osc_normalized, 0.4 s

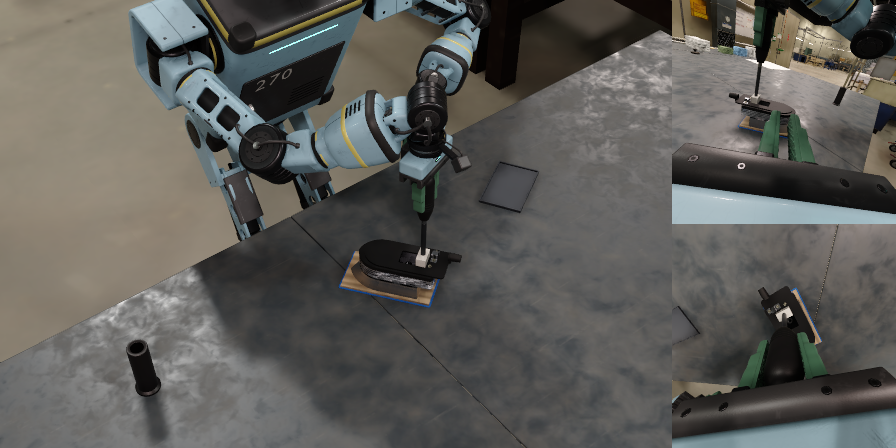R 591 -24 998, 1 0 -100, 34 -94 0, 35. L 383 109 919, 64 -77 -3, -77 -64 0, 12. Base. Camera 1572 -868 2164, -61 40 -69, 58 81 -4

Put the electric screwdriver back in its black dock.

[-0.027, -0.126, 0.135, 0.006, -0.004, -0.041, 1.00, 0.000, 0.000, 0.000, 0.000, 0.000, 0.000, 0.79, 0.000, 0.000, 0.000]
